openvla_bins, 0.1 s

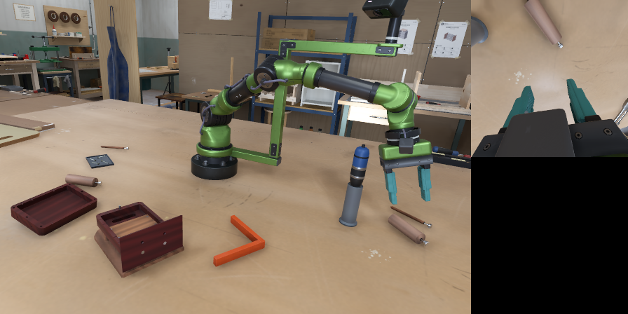R 391 88 701, 18 97 14, 96 -14 -26, 56. Camera 450, 5 -94 -35

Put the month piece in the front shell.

141 131 137 123 118 126 153
